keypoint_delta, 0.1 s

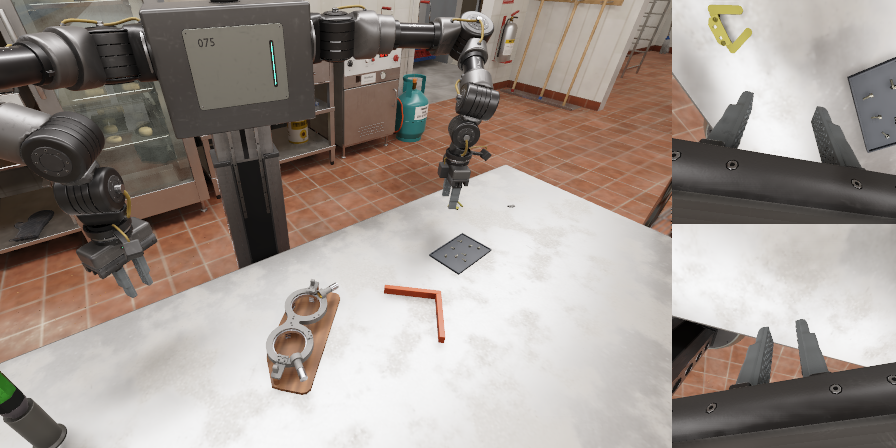R -387 489 478, 1 100 0, -46 0 -89, 25. L 327 567 893, -1 100 0, 1 0 -100, 61. Base. Camera 642, -1 59 81, 100 2 0

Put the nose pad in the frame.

R500500500 L530501535508501502493500502 B500500500
